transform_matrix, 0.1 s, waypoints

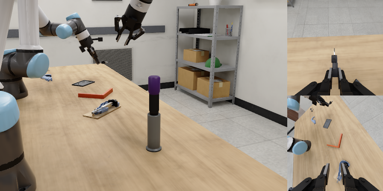R 526 63 1054, -25 52 -82, 83 -32 -45, 28. L 540 628 876, 44 -5 -90, -6 -100 3, 13. Camera 148 -1066 1163, 37 89 -29, 92 -38 0
right matrix: 0.494 0.834 -0.247 0.526 0.795 -0.317 0.517 0.063 0.353 -0.452 -0.820 1.054; gripper: 0.028
left matrix: 0.898 -0.061 0.436 0.540 -0.043 -0.998 -0.050 0.628 0.438 0.026 -0.898 0.876; gripper: 0.013

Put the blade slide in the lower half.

right matrix: 0.489 0.839 -0.240 0.527 0.798 -0.319 0.512 0.063 0.353 -0.441 -0.825 1.055
left matrix: 0.823 0.089 0.561 0.546 0.146 -0.988 -0.058 0.533 0.548 0.130 -0.826 0.904; gripper: 0.000
